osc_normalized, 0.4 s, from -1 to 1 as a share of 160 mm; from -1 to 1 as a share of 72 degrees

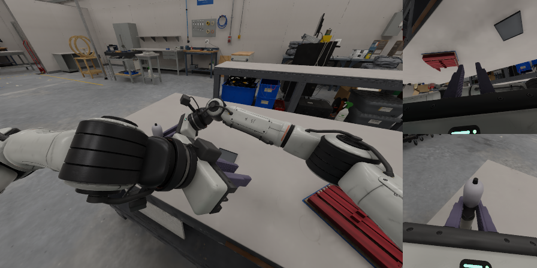R 550 185 137, -1 85 -53, 100 0 -1, 29. L 361 -75 202, 42 -67 -62, 85 53 -1, 30. Base. Camera 158 3 455, 82 3 -57, 4 -100 0

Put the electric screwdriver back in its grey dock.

[0.000, -0.004, -0.029, 0.000, 0.000, 0.000, 0.69, 0.000, 0.000, 0.000, 0.000, 0.000, 0.000, 0.54, 0.000, 0.000, 0.000]
